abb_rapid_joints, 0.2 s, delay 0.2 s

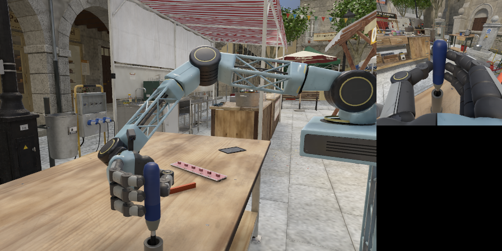R joints -14 76 46 81 38 74 -40, 392 647 965, -86 50 -1, 50 86 0, 25, tips 0 -26 175, 30 23 178, 0 23 178, -30 23 177. Torso joints 512. Base. Camera 82 1012 1177, 51 -84 -16, -86 -52 0
MoveAbsJ [-13.8,76.2,46.5,81.2,38.4,74.0,-40.5], vmax, fine, tool0;
g_MoveTo 25.1;
Set_thumb [0.0,-25.6,175.4];
Set_index [30.3,22.9,177.7];
Set_middle [0.0,22.8,177.5];
Set_ring [-30.3,22.7,177.5];
Set_torso [511.7];
Set_base [0.0,0.0,0.0];

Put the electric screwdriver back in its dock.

MoveAbsJ [-14.7,79.0,45.0,79.5,37.7,74.0,-42.3], vmax, fine, tool0;
g_MoveTo 10.4;
Set_thumb [0.0,-2.5,166.3];
Set_index [30.3,9.0,172.7];
Set_middle [0.0,9.9,172.5];
Set_ring [-30.3,8.2,172.6];
Set_torso [513.3];
